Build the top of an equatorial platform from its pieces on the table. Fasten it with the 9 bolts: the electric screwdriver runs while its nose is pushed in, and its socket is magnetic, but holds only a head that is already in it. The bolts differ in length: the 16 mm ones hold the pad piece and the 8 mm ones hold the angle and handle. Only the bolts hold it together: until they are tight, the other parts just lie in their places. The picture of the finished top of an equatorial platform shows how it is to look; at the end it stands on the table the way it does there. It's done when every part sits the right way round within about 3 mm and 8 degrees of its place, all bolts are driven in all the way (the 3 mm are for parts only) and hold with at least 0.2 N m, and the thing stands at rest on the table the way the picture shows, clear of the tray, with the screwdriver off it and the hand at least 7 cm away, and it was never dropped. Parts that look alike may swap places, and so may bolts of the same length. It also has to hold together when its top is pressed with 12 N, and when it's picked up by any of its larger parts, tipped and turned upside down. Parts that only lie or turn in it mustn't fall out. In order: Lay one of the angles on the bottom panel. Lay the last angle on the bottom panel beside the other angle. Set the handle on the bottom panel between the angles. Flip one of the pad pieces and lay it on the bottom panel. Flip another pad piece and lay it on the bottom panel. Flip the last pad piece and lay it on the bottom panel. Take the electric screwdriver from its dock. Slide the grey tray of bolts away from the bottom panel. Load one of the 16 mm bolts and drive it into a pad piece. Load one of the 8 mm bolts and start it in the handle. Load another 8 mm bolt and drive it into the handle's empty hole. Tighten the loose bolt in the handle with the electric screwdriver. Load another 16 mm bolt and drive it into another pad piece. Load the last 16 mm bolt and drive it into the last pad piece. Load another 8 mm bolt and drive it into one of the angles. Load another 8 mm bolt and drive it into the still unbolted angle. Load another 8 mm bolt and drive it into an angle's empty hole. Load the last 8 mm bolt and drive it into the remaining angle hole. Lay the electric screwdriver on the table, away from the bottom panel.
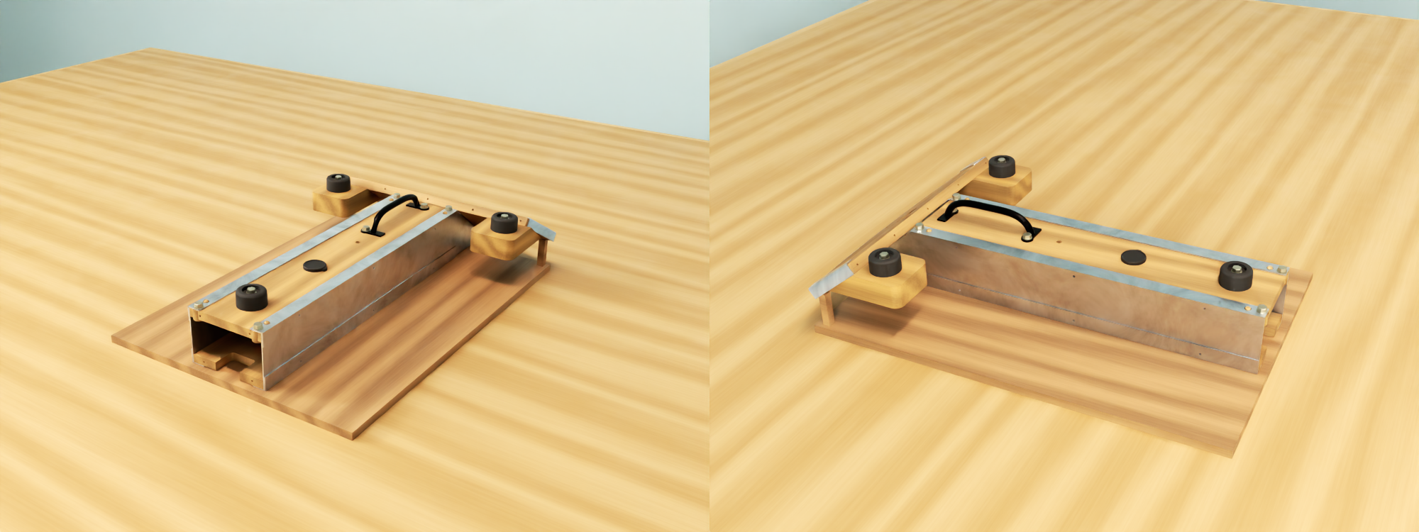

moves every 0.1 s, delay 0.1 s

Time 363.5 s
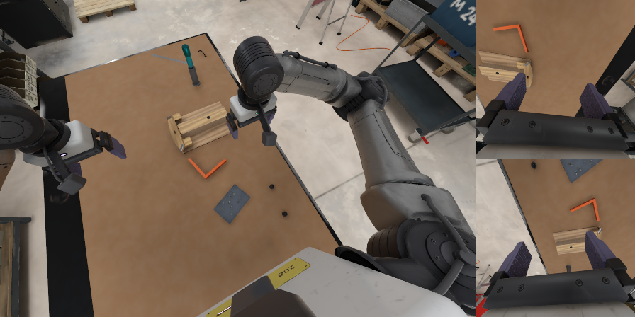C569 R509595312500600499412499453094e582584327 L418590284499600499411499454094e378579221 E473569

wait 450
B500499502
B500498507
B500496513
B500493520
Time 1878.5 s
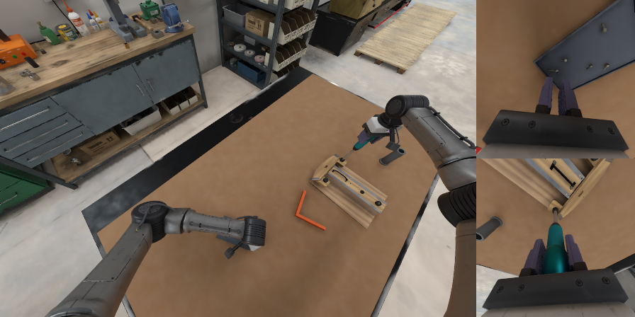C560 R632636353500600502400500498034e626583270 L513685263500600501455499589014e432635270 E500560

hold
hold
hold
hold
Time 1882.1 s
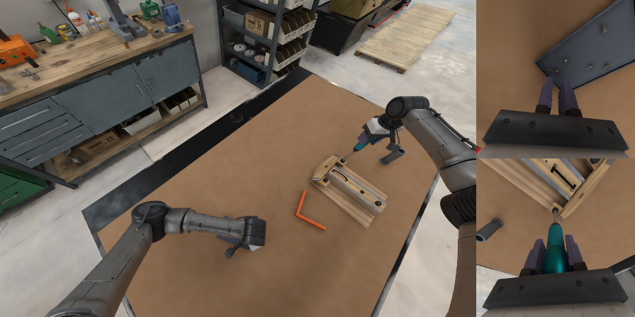C560 R633636352500600502400500498034e627583269 L513684263500600501455499589014e432635270 E500560

hold
hold
hold
hold
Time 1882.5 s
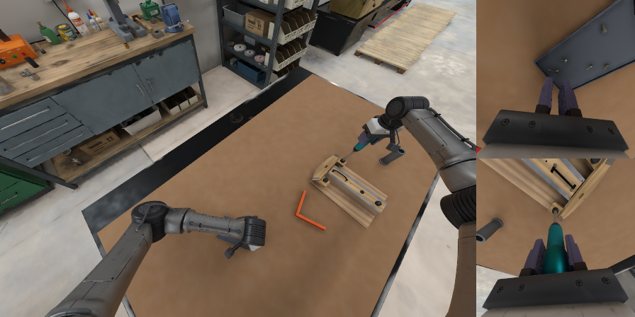C560 R633636352500600502400500498034e627583269 L513684263500600501455499589014e432635270 E500560

hold
hold
R500503498
hold
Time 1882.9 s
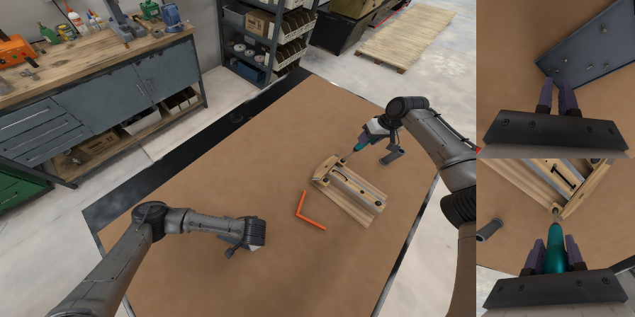C560 R633637352500600502400500498034e627583269 L513684263500600501455499589014e432635270 E500560

hold
hold
R500504500
hold
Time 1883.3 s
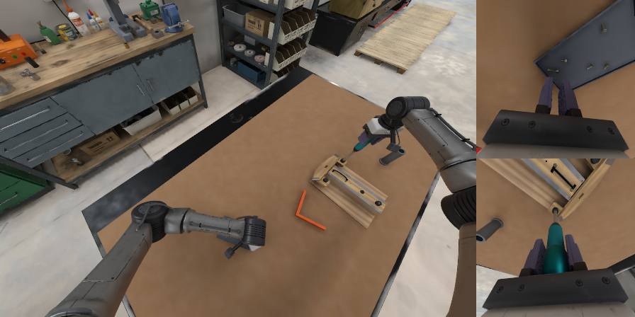C560 R633636352500600502400500498034e627583269 L513684263500600501455499589014e432635270 E500560

R499503500
hold
R498504499
hold
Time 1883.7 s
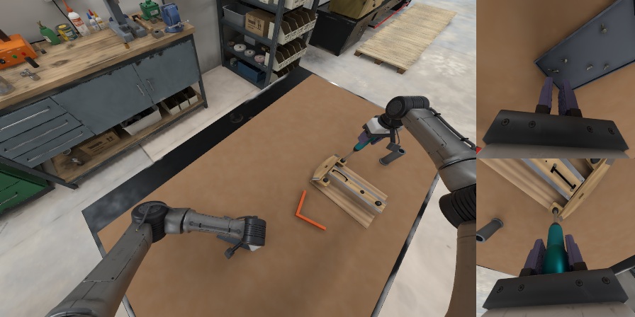C560 R633636352500600502400500498034e627583270 L513684263500600501455499589014e432635270 E500560

hold
R499504498
R499504497
R500504497
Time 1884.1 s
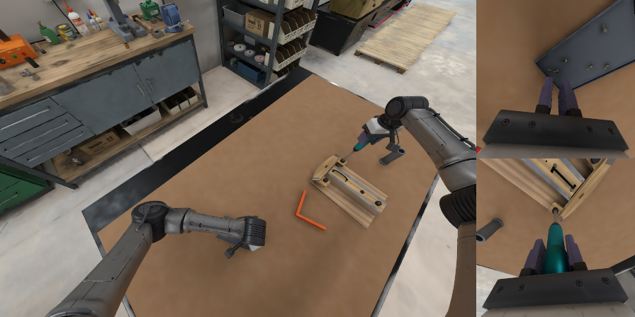C560 R632637352500600502400500498034e627583269 L513684263500600501455499589014e432635270 E500560

hold
R500503498
hold
R501503499
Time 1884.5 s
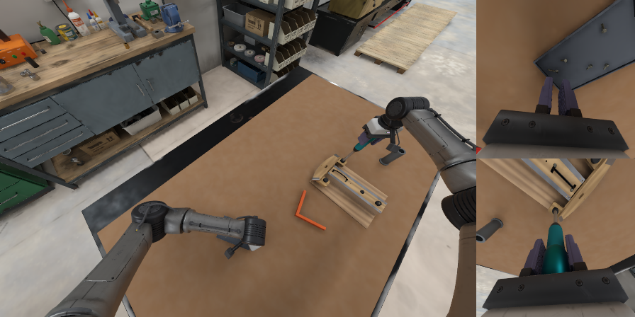C560 R633637352500600502400500498034e628583269 L513684263500600501455499589014e432635270 E500560

hold
hold
R499503499
hold
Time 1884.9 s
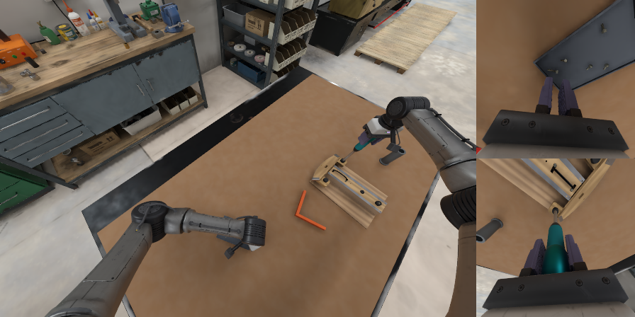C560 R633637352499600502400500498034e627583269 L513684263500600501455499589014e432635270 E500560

hold
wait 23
R500504499
R500504500
hold
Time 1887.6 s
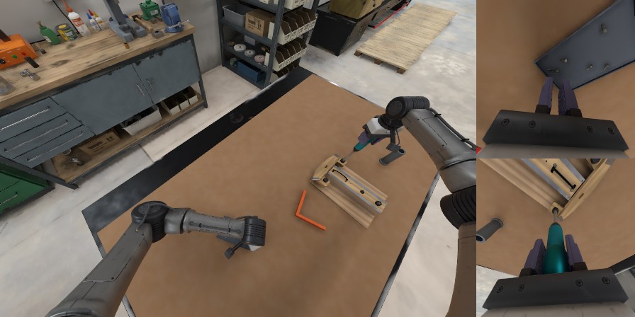C560 R633637352500600502400500498034e627583269 L513684263500600501455499589014e432635270 E500560

R499503500
Re500498501
R498504499
hold
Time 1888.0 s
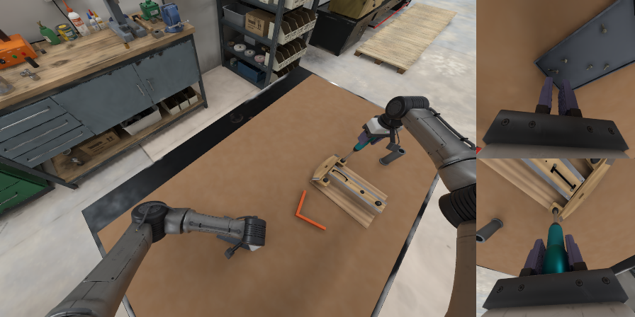C560 R633637352500600501400500498034e627583270 L513684263500600501455499589014e432635270 E500560

R498504498
R498503498
R498503498
R499503498
